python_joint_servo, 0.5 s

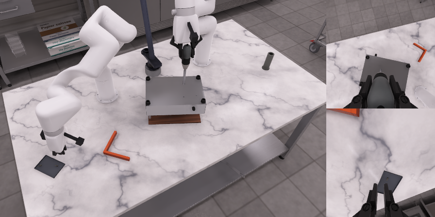R joints 38 36 -84 128 38 54 -125, 380 -644 119, -8 -9 -99, 82 -57 -2, 13. L joints 5 -10 42 100 -4 71 34, 400 -40 418, 33 -9 -94, -25 -97 1, 36. Camera 1110 -552 1049, -58 33 -75, 49 87 0
right.servo_j([0.657, 0.634, -1.474, 2.241, 0.663, 0.936, -2.185])
right.gripper.move(0.013)
left.servo_j([0.087, -0.182, 0.741, 1.741, -0.066, 1.237, 0.598])
left.gripper.move(0.036)

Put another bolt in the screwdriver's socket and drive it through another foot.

right.servo_j([0.437, 0.872, -1.271, 2.160, 0.723, 0.822, -2.040])
left.servo_j([0.087, -0.180, 0.742, 1.735, -0.067, 1.242, 0.599])
left.gripper.move(0.000)
